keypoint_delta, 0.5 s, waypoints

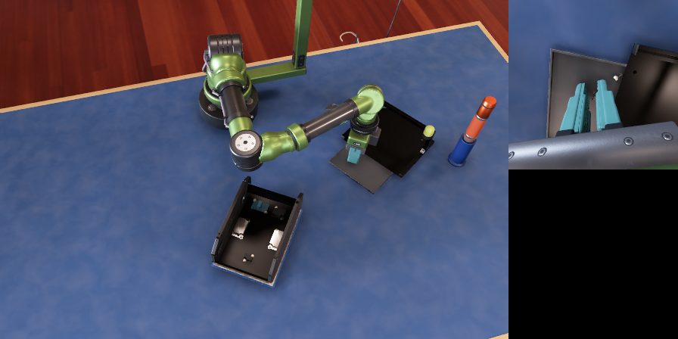R 269 1068 790, 0 100 0, 35 0 94, 14. Camera 1086, 0 82 57, 100 0 0

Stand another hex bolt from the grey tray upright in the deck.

R503490500518501493482501505
